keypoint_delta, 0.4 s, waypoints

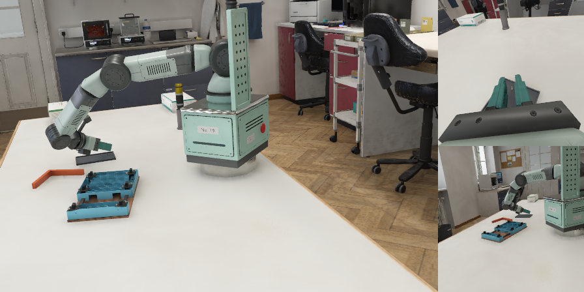R -476 544 1815, 54 43 72, 80 1 -60, 20. Camera 1347, -2 30 95, 100 6 0

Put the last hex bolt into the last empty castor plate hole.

R500509499496499504503500498
